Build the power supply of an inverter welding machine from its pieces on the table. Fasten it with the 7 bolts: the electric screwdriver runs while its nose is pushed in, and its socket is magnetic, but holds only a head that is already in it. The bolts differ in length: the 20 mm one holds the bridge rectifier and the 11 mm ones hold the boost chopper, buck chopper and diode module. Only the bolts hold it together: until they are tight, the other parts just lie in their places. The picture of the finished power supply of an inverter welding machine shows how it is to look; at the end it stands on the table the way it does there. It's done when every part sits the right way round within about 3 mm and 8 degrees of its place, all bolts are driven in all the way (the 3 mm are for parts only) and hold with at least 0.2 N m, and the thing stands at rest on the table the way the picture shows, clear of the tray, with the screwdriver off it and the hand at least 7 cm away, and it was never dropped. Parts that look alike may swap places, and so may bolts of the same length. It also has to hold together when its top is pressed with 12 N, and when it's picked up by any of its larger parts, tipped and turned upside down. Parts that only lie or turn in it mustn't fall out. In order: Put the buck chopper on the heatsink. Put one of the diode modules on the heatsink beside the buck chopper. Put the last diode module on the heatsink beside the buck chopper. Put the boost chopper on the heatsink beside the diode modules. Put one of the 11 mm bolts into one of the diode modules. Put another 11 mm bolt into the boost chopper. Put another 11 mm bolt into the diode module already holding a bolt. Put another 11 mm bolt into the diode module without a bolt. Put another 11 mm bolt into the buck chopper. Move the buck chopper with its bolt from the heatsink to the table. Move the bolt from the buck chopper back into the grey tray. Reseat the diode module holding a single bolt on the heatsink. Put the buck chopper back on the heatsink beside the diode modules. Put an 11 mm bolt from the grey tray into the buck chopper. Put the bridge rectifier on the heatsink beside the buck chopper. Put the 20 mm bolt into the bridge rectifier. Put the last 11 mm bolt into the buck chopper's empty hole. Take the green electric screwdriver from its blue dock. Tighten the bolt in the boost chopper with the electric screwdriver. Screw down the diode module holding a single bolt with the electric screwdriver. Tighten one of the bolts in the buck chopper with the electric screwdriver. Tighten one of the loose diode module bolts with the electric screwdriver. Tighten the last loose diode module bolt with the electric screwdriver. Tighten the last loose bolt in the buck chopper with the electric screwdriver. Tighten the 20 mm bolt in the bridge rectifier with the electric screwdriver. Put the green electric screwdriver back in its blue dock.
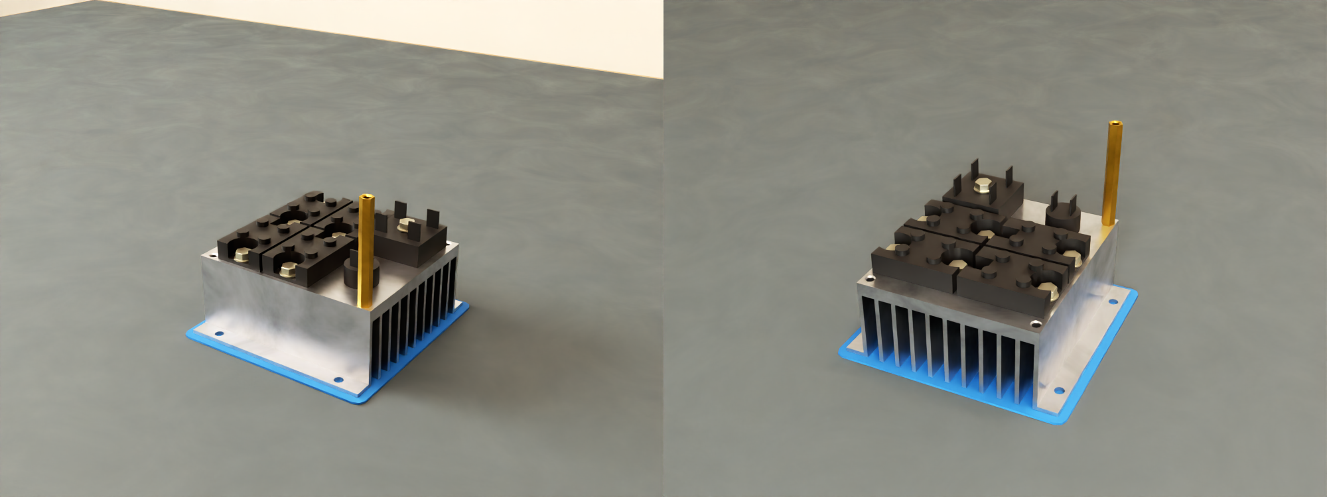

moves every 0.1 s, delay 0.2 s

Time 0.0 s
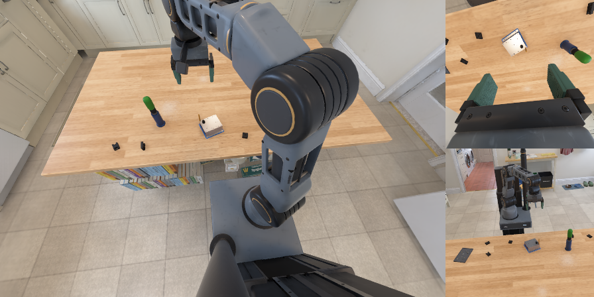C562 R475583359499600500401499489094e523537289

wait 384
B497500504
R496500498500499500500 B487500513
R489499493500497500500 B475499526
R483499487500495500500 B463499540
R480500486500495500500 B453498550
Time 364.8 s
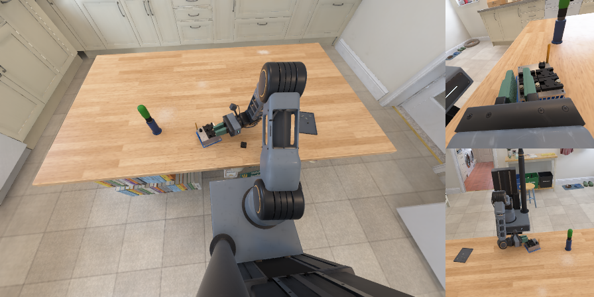C562 R488647351408509461460498592020e535566334

hold
hold
hold
hold
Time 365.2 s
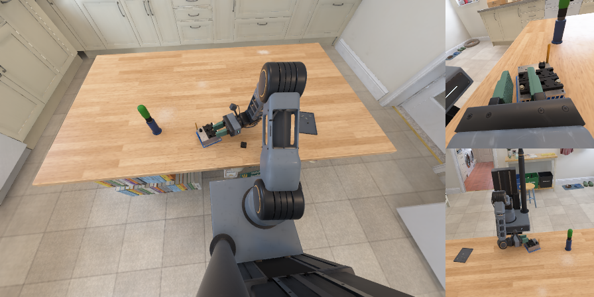C562 R488647351408509461460498592030e535566334

hold
hold
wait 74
R500498500
R501495500
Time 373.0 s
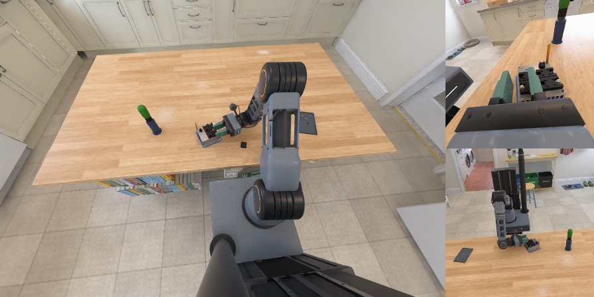C562 R488647351408509461460498592030e535566334

R506491500501500499500
R513488502503501498504
R523486504507501496500
R533486506510501493500
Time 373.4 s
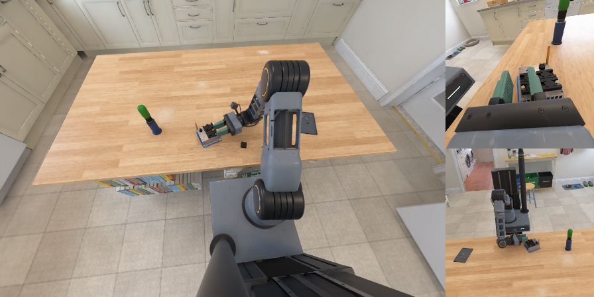C562 R490644351408510461461497592030e535564332

R542487508513502491500
R549490511515502489500
R553494511516501487500
R554497511516500485500
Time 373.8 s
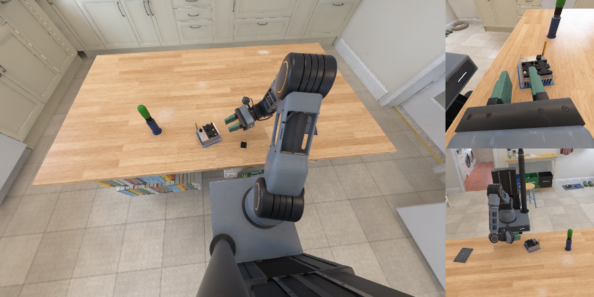C562 R505638354409526467462486592034e542556325

R556500511516499484500
R556501511514498484500
R557501511513498483500
R557501510513497483500
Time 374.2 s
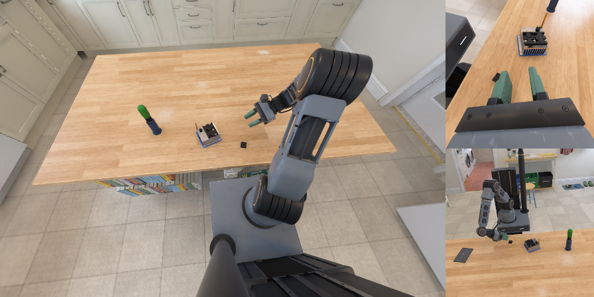C562 R529637359418552476458474587034e550550316

R557502509512496482500
R558503509511495482500
R558504510509495482500
R558507511508494481500
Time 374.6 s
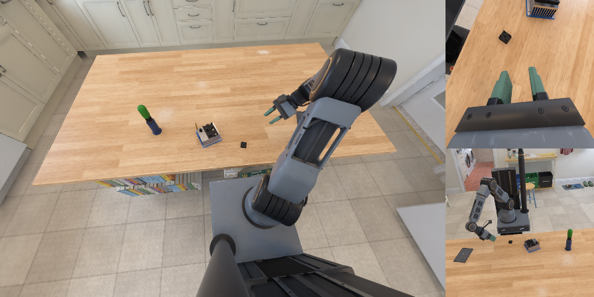C562 R553638363435574484447471580034e556548312

R558510511507493481500
R558512511506492482500
R557514510504492483500
R555517510503492484500
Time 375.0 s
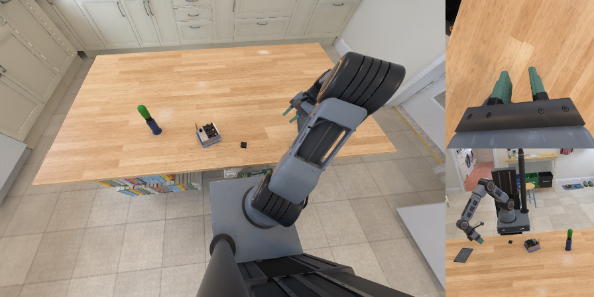C562 R578641367457590488434478572034e561550311

R551520509502492485500
R546522508501491486500
R536520505500493489500
R525516504500495492500
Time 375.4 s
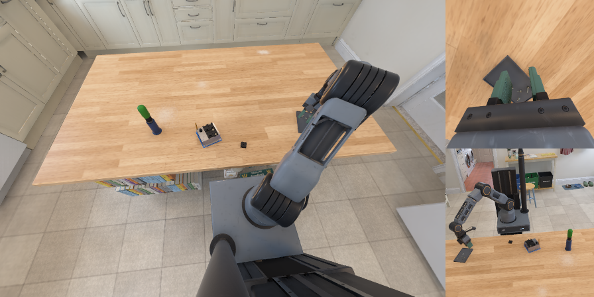C562 R600648371480597488422491563034e567557316

R514511503501497495500
R506508502
R502504500
hold
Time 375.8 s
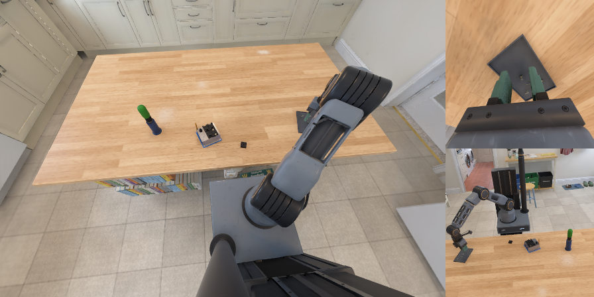C562 R610654372490599488418499557034e571562319

R500500500
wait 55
R500501500
R500503500
R500506500500499500479
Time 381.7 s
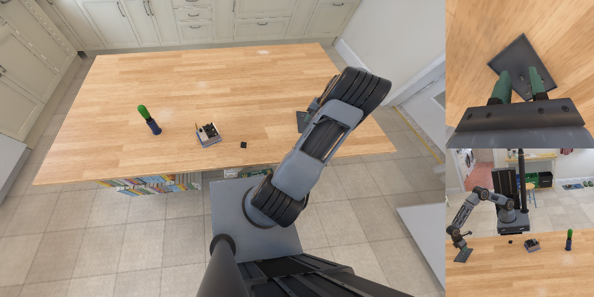C562 R610655372490599488418499557034e572563319

R500509500
R500511500500499499500
R500510499500499499500
R500508499500499500500
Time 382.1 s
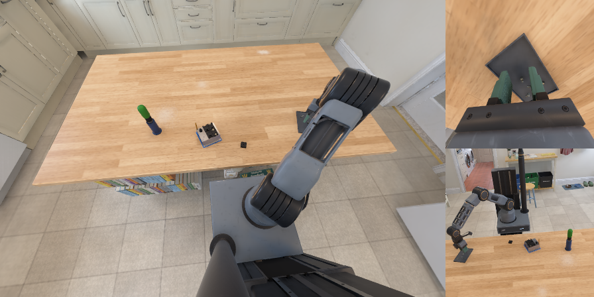C562 R610657372490599488418499557034e572564320

R500507499
R500505500
R500503500
R500502501
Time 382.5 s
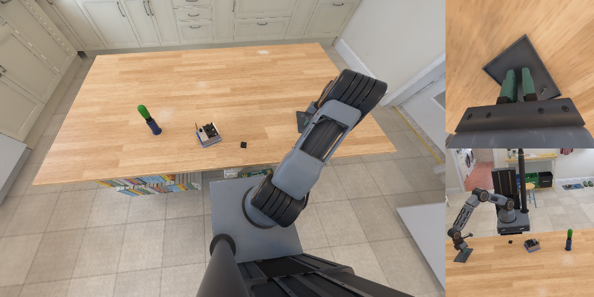C562 R610661372491599488417499556013e573565321

R500502501
R500501500
hold
hold
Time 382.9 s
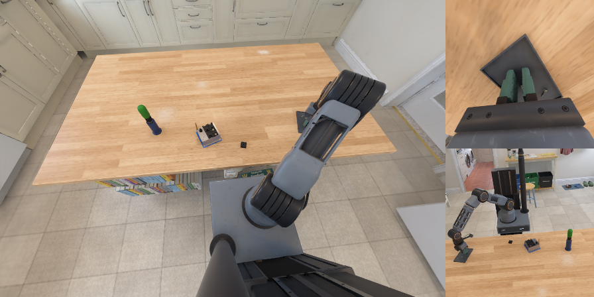C562 R610662372491599488417499556013e573566321

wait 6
R500500500500500500487
hold
hold
hold
hold
hold
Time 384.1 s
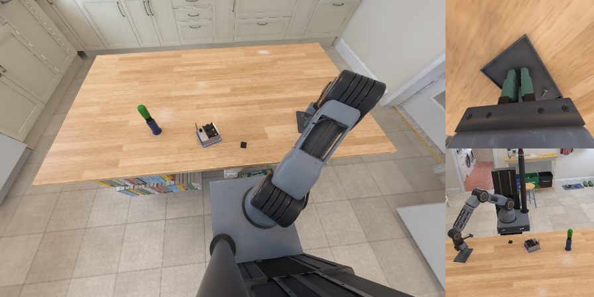C562 R610662372491599488417499556008e573566321

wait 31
R500499500
R500496501
R497491500
R492486500500501502500
R485481499499503504500
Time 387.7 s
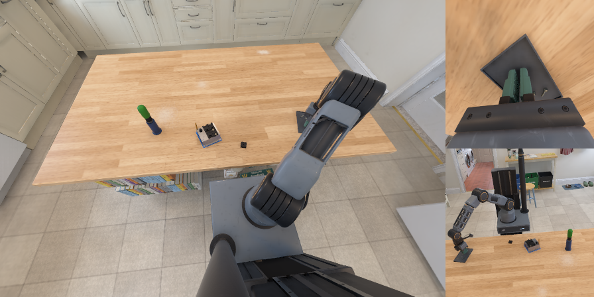C562 R610662372491599488417499556007e573566321

R476477499499505506500
R467472499499507507500
R459470499499508510500
R455470499499509512500
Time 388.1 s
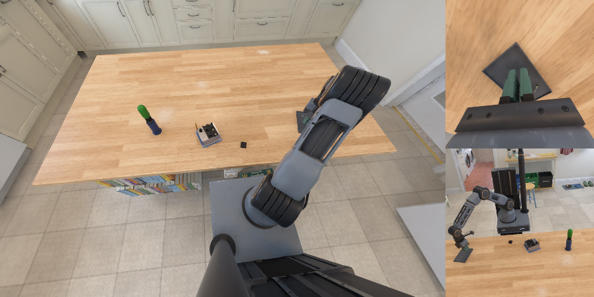C562 R604654372486598488419496559007e570561319

R453473499498509512500
R450476498497508513500
R448480497495506514500
R447485496493505514500
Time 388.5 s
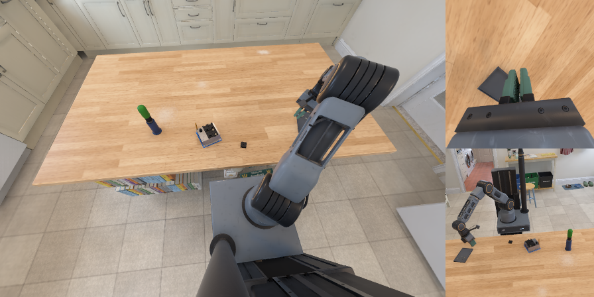C562 R586642371470595489429485569007e562553314

R445490497491504515500
R443494497490503515500
R443497496489502515500
R442498495488502515500
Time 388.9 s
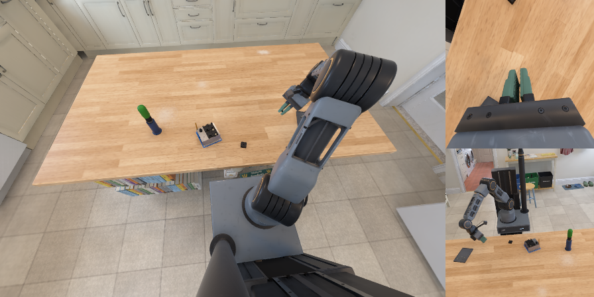C562 R563635370451585484438479576007e556549312

R442498496487501515500
R443497496486499514500
R442498495486499514500
R443498495486498513500
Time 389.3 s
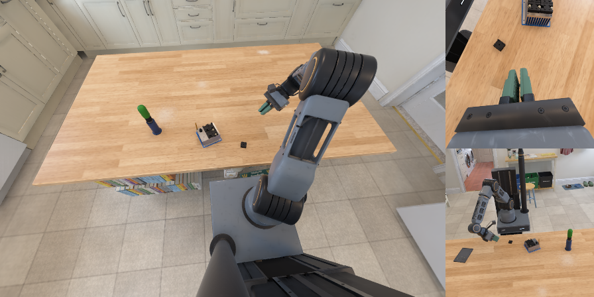C562 R539633368434569472444480581007e550550316

R443498496485497512500
R444499496484496511500
R445502495484496511500
R446504495485496510500
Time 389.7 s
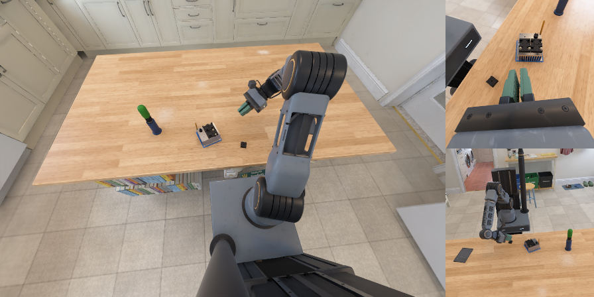C562 R514632366424549457445487582007e543555323

R447506495485495509500
R451508496486495508500
R456511497488495507500
R464512498491496506500
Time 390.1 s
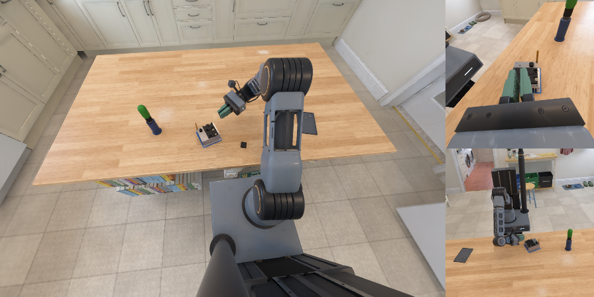C562 R491633364422526443440497580007e533563331

R475513499494497504500
R485512500496498502500
R493511500
R498508500
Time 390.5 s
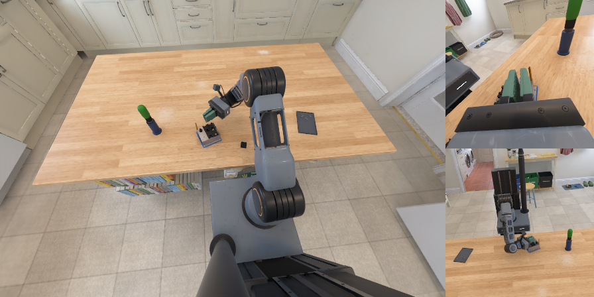C562 R476638363425511435435503576007e524573337

R500505500
R500503501
R500502501
hold
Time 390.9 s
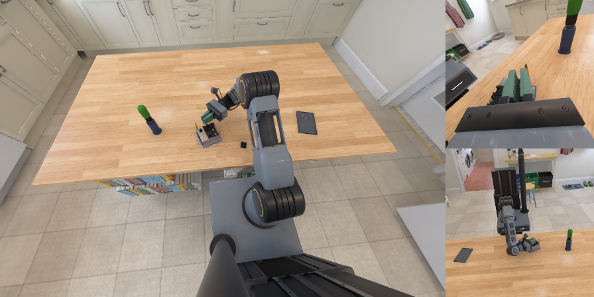C562 R474641363425510434434504575007e522576338

R501501500
hold
R500500500
hold
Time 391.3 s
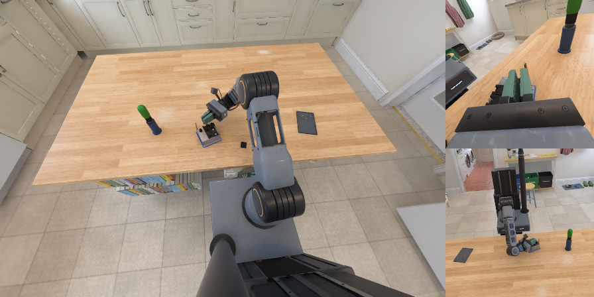C562 R474642363425510434434504575007e523576339

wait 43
R500501500
R500503500
R501505500
R501507501
R500507501
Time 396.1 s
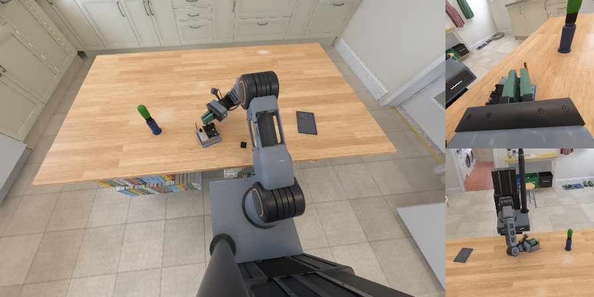C562 R474643363425510434434504575007e522577339

R500506501
R500504500
R500503500
R500503500
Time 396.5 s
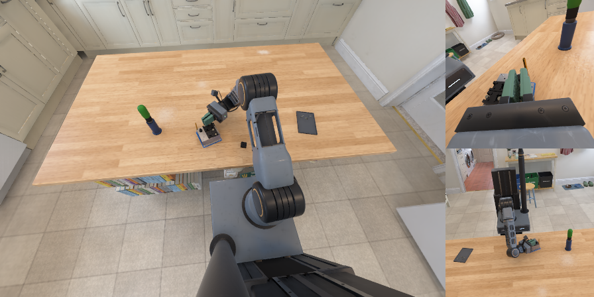C562 R474645364425510434434504575007e522579340

hold
R500501500
hold
hold
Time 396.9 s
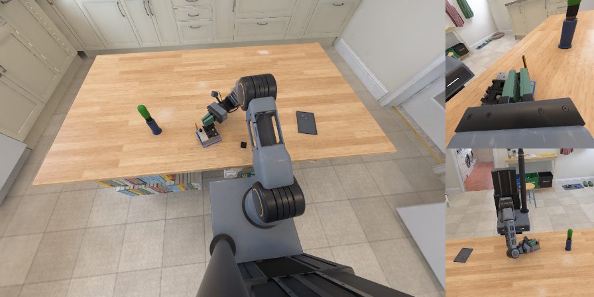C562 R474647364425510434434504575007e522580340

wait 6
R500500500500500501523
hold
hold
R500500500
hold
hold
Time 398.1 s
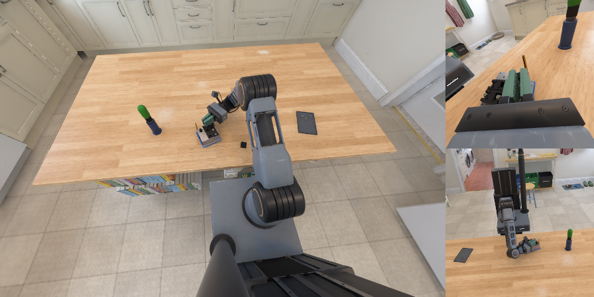C562 R474647364425509434434503575007e522580340

hold
hold
hold
hold
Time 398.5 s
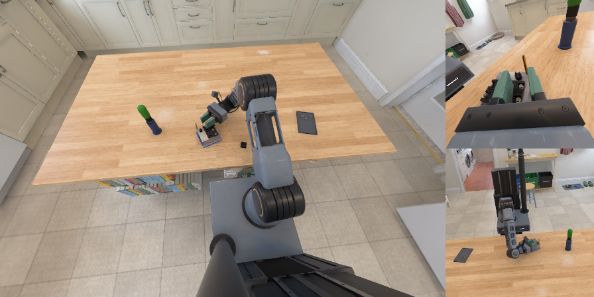C562 R474647364425509434434503575030e522580340

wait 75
R500499500
R500496500
R502493500500501499500
R507490501
R515489502501502498504
R525488503502504496500
